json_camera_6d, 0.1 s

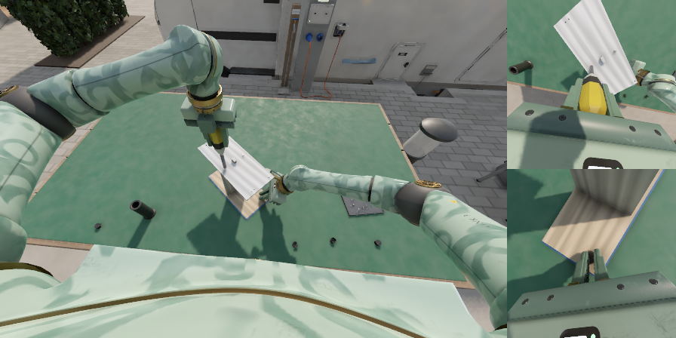R 37 113 707, -57 40 71, 9 -84 54, 10. L -97 -75 461, 0 53 85, 100 7 -5, 33. Base. Head 5 57. Camera 675, 0 -55 -84
{"right": {"position": [0.037, 0.113, 0.707], "rotation": [-0.816, -0.374, -0.442, 0.089, -0.835, 0.543], "gripper": 0.010}, "left": {"position": [-0.097, -0.075, 0.461], "rotation": [0.081, -0.843, 0.531, 0.997, 0.066, -0.047], "gripper": 0.033}, "base": [0.000, 0.000, 0.000], "head": [0.094, 0.991]}

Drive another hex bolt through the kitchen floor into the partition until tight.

{"right": {"position": [0.037, 0.114, 0.708], "rotation": [-0.817, -0.373, -0.439, 0.088, -0.835, 0.544], "gripper": 0.010}, "left": {"position": [-0.097, -0.073, 0.465], "rotation": [0.080, -0.842, 0.533, 0.997, 0.064, -0.048], "gripper": 0.000}, "base": [0.000, 0.000, 0.000], "head": [0.095, 0.991]}
